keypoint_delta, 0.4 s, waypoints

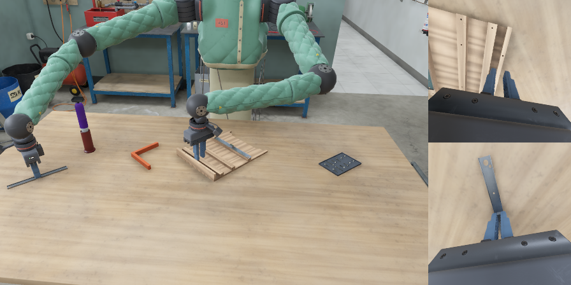R -672 742 968, 0 100 1, -60 -1 80, 7. L -54 686 1014, 0 100 0, -75 0 -66, 17. Base. Camera 760, 0 53 85, 100 0 0

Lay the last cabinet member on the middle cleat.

R501499500495500505503500494 L502500501501499500501499500 B500500500
